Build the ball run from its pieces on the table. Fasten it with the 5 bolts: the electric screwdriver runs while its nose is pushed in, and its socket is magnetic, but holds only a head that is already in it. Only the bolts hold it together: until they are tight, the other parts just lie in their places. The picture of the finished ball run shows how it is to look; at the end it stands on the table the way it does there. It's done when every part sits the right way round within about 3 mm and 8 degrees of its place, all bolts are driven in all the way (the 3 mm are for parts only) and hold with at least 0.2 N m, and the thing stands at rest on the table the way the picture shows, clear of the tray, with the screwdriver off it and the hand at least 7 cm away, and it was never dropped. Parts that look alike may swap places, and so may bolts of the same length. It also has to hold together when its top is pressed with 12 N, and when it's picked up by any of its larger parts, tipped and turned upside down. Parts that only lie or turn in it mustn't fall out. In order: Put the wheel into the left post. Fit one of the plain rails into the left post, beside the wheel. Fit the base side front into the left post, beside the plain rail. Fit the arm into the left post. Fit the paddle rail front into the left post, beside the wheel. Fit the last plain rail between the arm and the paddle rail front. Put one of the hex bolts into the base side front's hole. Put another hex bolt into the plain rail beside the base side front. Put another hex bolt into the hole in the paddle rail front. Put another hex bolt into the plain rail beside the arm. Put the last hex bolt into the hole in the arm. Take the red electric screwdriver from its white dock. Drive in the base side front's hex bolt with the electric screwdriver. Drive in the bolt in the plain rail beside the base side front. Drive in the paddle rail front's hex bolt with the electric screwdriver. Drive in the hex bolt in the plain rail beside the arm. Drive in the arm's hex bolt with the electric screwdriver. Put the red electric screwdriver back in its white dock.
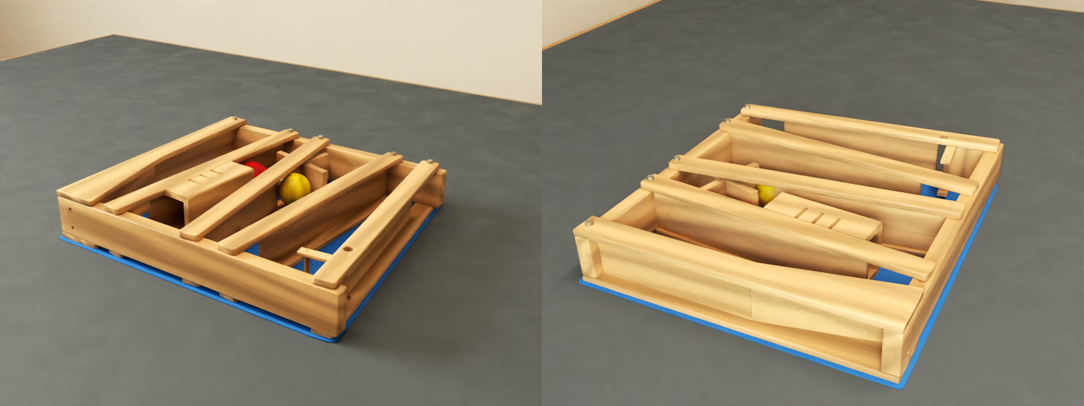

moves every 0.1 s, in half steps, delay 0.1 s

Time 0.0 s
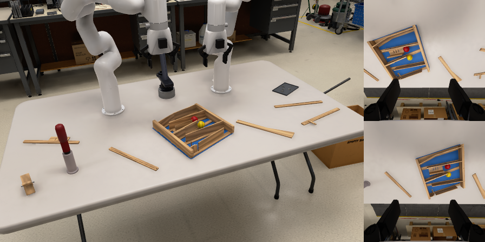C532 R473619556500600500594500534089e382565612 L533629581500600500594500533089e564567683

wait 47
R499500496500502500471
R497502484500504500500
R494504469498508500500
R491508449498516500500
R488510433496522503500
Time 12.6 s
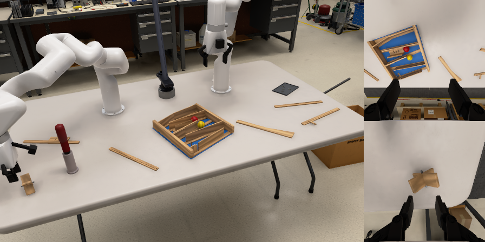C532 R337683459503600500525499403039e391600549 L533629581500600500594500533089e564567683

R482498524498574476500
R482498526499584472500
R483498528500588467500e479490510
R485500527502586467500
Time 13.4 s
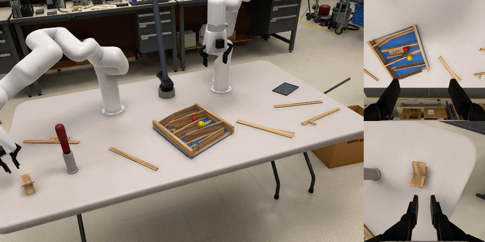C532 R330683469533592481421516441024e383595553 L533629581500600500594500533089e564567683

R495490517513582461500e492488512
R497486517515578459500
R497478515517576458500
R491474516519574458500
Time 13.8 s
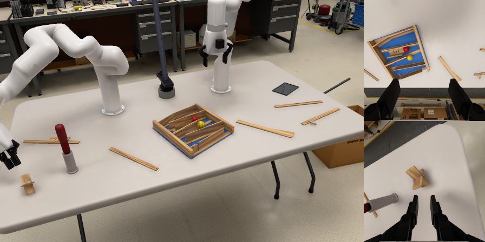C532 R330681473544584467411544495024e381592555 L533629581500600500594500533089e564567683

R494472513520574454500
R494472513520570454500
R500482510519562458500e502486512
R501496508516548467500
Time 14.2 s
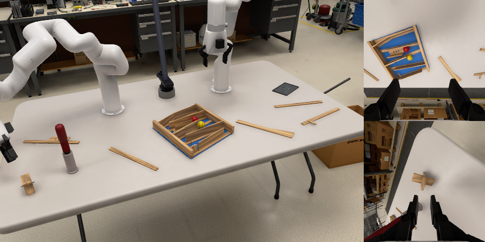C532 R329675476548574454440567544024e380588560 L533629581500600500594500533089e564567683

R507510503510532476500
R508516497504518487500
R507518495503508493500
R505514495
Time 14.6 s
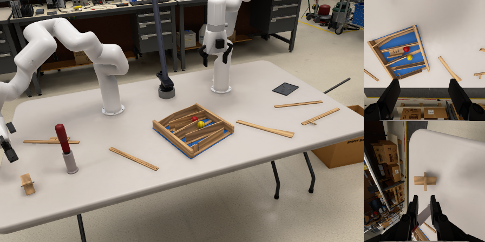C532 R330677476549570448462571560024e381587560 L533629581500600500594500533089e564567683

R499504496
hold
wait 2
R500500500
hold
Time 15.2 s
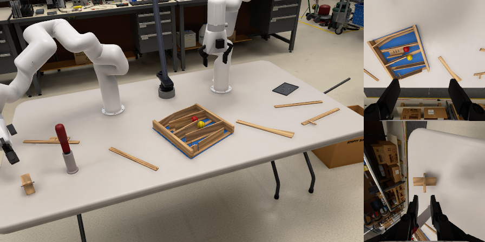C532 R330678475549570448462570560024e380588559 L533629581500600500594500533089e564567683

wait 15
R505506495
R510514490
R519526482
R522532478498500500500
R526538473
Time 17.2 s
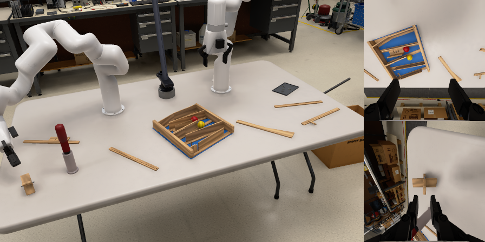C532 R332681473549570448462570560024e381589558 L533629581500600500594500533089e564567683

R526536475
R522532476500500500500
R520528478
R511520484
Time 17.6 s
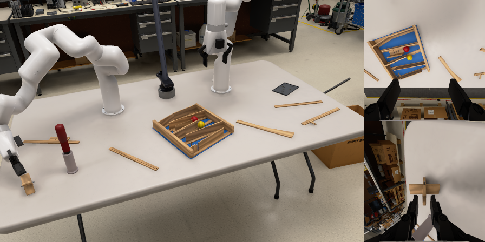C532 R337688468549570448462571559024e382593555 L533629581500600500594500533089e564567683

R509514492
hold
hold
hold
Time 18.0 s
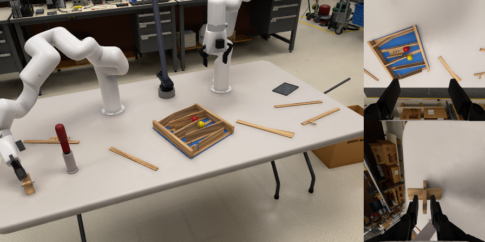C532 R339691466549570448462571559024e382595554 L533629581500600500594500533089e564567683

R500500500
hold
R500500500500500500476
hold
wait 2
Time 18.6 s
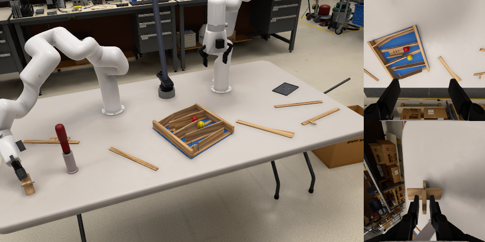C532 R339691466549570448462571559017e382595554 L533629581500600500594500533089e564567683

hold
hold
hold
hold
